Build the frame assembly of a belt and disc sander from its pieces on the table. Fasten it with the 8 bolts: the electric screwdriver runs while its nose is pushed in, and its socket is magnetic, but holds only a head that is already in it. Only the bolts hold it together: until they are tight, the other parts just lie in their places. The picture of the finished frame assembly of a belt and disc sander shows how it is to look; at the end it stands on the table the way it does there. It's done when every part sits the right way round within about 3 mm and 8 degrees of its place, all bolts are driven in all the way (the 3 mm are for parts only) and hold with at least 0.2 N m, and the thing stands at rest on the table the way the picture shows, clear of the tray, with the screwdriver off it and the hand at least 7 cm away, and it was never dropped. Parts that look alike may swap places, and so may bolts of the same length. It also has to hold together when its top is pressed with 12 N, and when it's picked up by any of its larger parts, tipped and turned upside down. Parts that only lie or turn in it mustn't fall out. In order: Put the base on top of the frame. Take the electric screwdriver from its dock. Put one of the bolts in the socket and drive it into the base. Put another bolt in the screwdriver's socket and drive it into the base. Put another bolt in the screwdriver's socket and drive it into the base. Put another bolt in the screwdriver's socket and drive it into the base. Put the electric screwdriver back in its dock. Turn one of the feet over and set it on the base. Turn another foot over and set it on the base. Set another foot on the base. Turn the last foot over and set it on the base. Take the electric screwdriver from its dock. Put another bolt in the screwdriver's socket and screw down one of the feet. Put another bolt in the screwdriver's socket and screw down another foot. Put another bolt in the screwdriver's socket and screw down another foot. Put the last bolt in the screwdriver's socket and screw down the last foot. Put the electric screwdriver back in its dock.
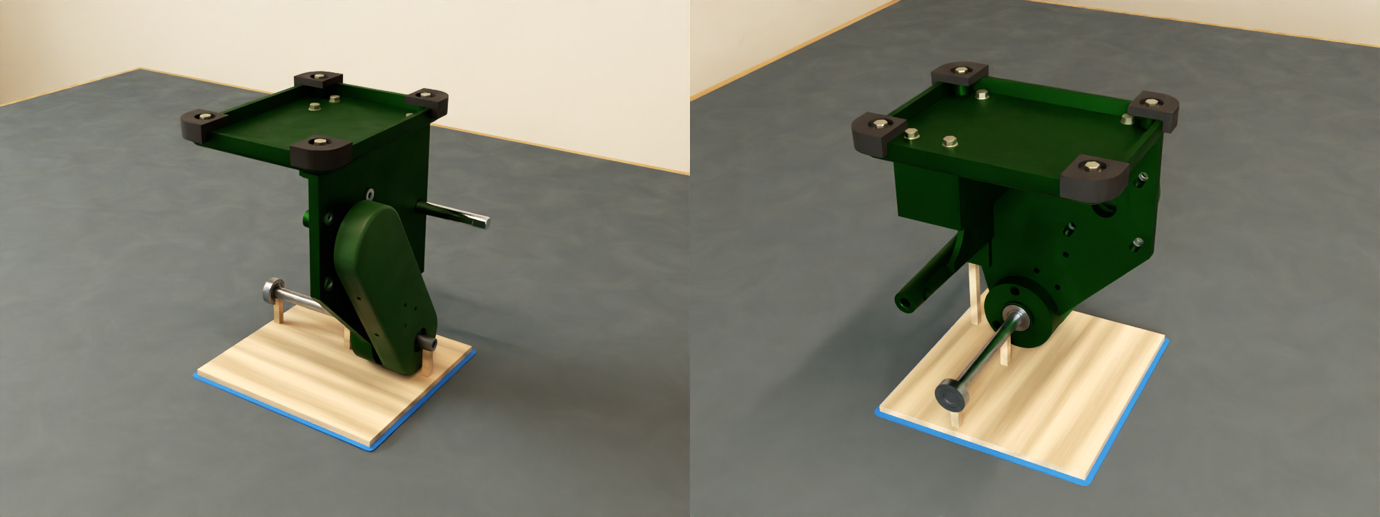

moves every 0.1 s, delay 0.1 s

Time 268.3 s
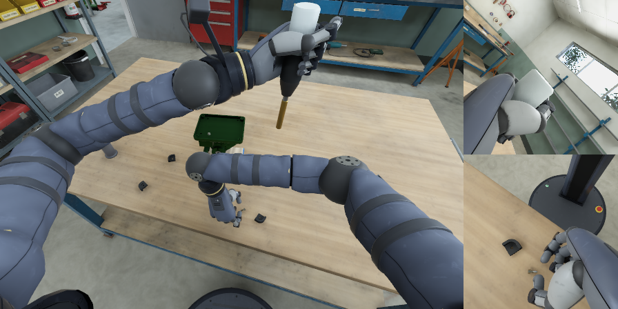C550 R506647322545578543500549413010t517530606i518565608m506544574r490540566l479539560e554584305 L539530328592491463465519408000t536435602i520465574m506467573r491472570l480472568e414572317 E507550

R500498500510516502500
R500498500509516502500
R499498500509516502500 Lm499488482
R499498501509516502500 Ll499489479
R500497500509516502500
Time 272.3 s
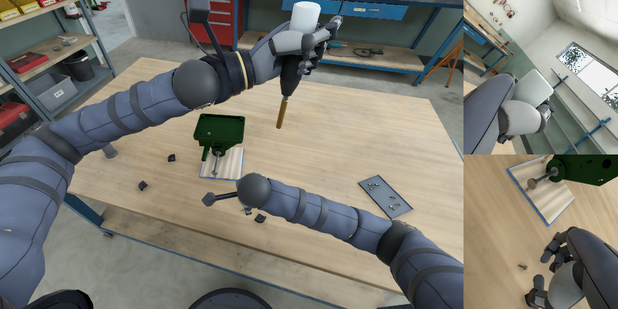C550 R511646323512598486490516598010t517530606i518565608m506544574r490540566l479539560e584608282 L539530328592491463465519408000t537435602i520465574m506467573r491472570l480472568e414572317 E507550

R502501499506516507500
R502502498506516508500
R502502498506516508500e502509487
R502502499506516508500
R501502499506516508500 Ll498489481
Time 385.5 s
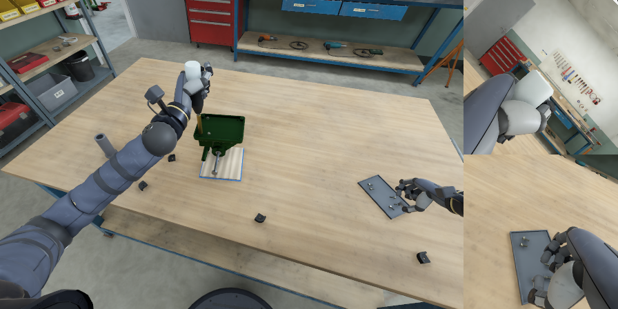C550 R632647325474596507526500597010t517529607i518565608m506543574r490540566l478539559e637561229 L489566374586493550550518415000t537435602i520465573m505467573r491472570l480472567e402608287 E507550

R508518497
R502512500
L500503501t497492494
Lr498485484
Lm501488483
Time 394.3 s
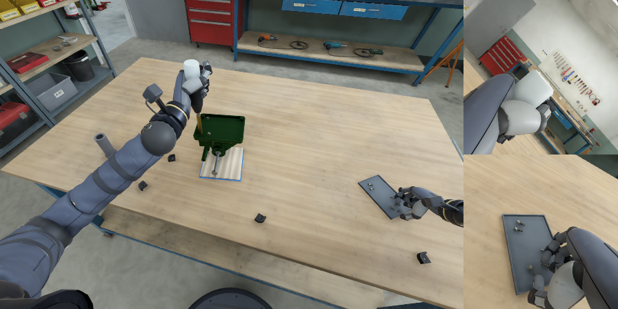C550 R633654324477597507527500596010t517529607i518565608m506543574r490540566l478539559e637565230 L489565373586492550550517415000t537435602i519465573m506467573r491472569l479472567e402608286 E507550

R497509500
R498507499
R499505500 Lm500488483
hold
hold
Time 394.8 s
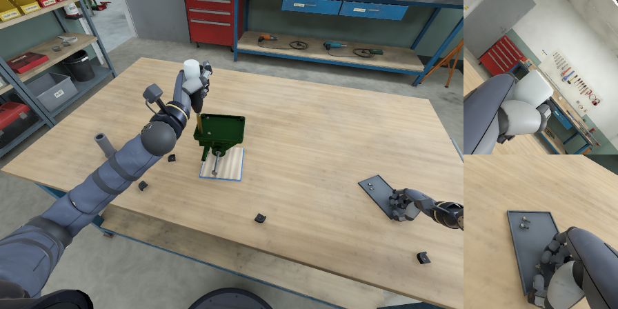C550 R632658325477597507527500596010t517529606i518565608m506543574r490540566l478539559e637568232 L489565374586492550550517415000t537435602i519466573m506467573r491472569l479472567e402608286 E507550

Rt500502500i500498500
Rt500505500i500495500
hold
Ri501495500
Ri501495500
Rt500501500i501495500
Rt499502500i500495500
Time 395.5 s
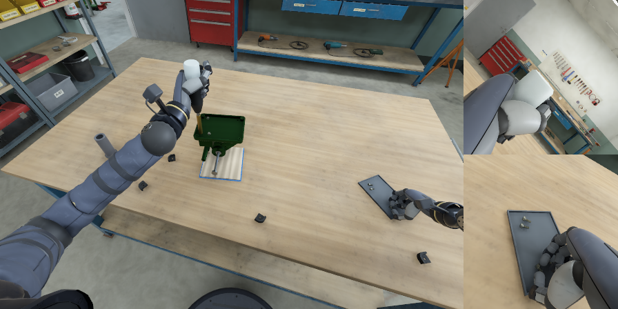C550 R631658325477597506527500596001t518534606i519558608m506543574r490540566l478539559e636568232 L489565374586492550550517415000t537435602i519466573m506467573r491472569l479472567e402608286 E507550

Rt499503500i500495500 Lt496492495l499489480
Ri500495500
Rt500503500
Rt500503500 Lm499488483
Rt500500499i500498498 Lt497492495
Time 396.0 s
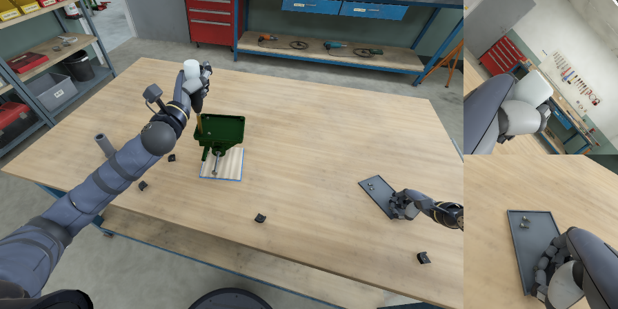C550 R632658325477597507527500596000t517537606i519552608m506543574r490540566l478539559e636568232 L489565373586492550550517415000t536435602i519465573m506467573r491472569l479472567e402608286 E507550

Rt501502498i501496497m500500498r500500498l501501499
Rm500500497r500500497l501501498 Lm500488483
Rt501504498i501495497m500500497l501500497
R500499500m500500497r500500497l500500498
R500497500t500505498i501494497m500500497r500500497l500500498
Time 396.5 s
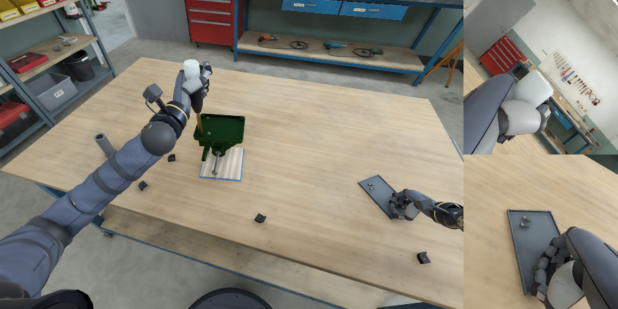C550 R631658325477597507527500596000t518537605i519551607m506543571r490540563l479539557e636568231 L489565373586492550550517415000t536435602i519465573m505467573r491472569l479472567e402608286 E507550

R500493500t500506498m500500497l500500498
R500489500i501493496m500500497r500500497l500501498
R500488500t501508496i502493495m500500497l500501498
R500488500t501508496i502492495m500500497r500501497l501501498
R500492500m500500497l500501498
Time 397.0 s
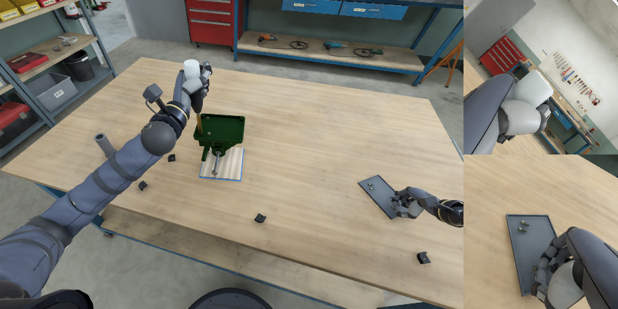C550 R632654325477597506527500596000t518538606i519551608m506544567r490540559l479540554e637565230 L489565373586492550550517415000t536435602i519465573m505467573r491472569l479472567e402608286 E507550

Rl500501498
Rm500501498r500501498
Rl500501499 Lm501488483
Rr499501499
Rm500501499r499502499l500500499
Lt498492495m500488483
hold
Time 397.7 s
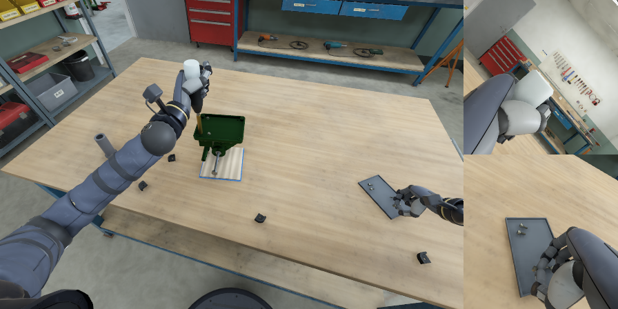C550 R632652325477597507527500596000t518538606i519551608m507545563r490543556l478542551e637564230 L489565373586492550550517415000t536435602i519465573m506467573r491472569l479472567e402608286 E507550

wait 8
R500499500
Lt497493495
hold
hold
Lt497493496
hold
hold
hold
Lt497493496
hold
hold
hold
Lt497493496
hold
hold
hold
Lm499488483
hold
hold
Lm500488483
hold
hold
hold
hold
hold
hold
Ri502492494
R492497502499498503500t501512493i503488491m500500501 L500499500
R480493504498495508500t501514492i503486490 L500497500
R470493505497493512500 L500494500
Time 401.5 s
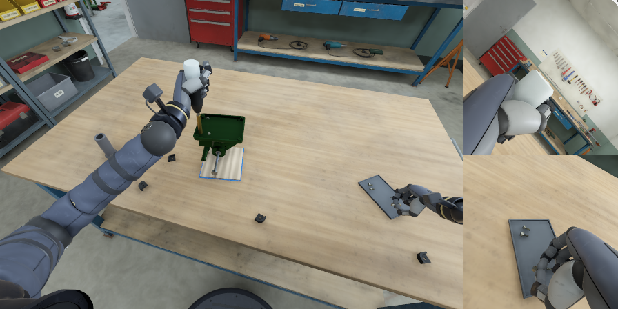C550 R629651325473596505525502597000t518538606i519551608m507545563r490543556l478542551e637564230 L489565374586492550550517415000t537435602i519466573m505467573r491472569l479472567e402608286 E507550

R464496506496493514500e498509510 L500489500m501488483
R463496506496492516500i503486489m500500499 L500483499i503491478
R462495506496491516500t502514492 L501480499
R462493506496492516500 L509479493500504501500m500488483e494483514
R462491507496492516500 L519479484500509501500
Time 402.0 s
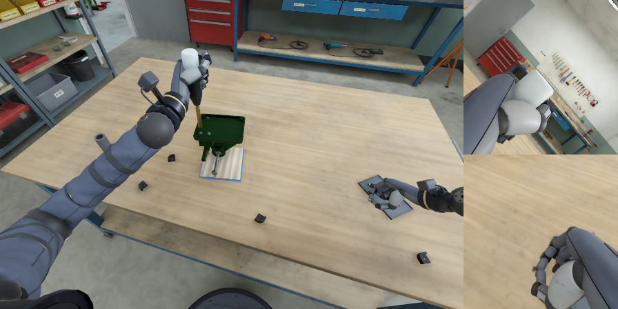C550 R605648328445583491506515599000t517538606i519550608m507545562r490543556l478542551e635572236 L491557372588491547548518414000t537435602i520466573m506467573r491472569l479472567e401603291 E507550

R463491506496492515500 L527482477500512501500
R463490505496492515500 L533485473500514501500
R463489505496492516500 L535487471500515501500e504488515
R463488505496491516500e491515518 L535490471499515501500
R463487505496491515500 L535493471499515501500
